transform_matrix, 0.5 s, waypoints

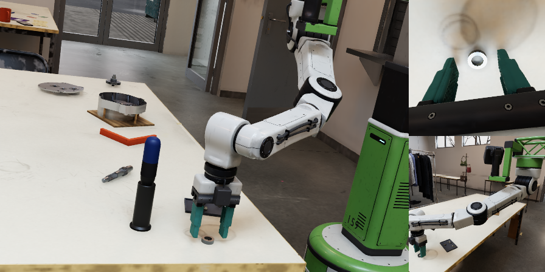R 730 492 26, 0 1 -100, -100 -1 0, 56. Base. Camera 1158 1545 553, -33 -91 -27, -94 29 17
matrix: 0.008 -1.000 0.000 0.730 -1.000 -0.008 0.006 0.492 -0.006 -0.001 -1.000 0.026; gripper: 0.056
base: 0.000 0.000 0.000

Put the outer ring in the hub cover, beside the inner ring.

matrix: 0.009 -1.000 0.000 0.730 -1.000 -0.009 0.005 0.494 -0.005 0.000 -1.000 0.017; gripper: 0.044
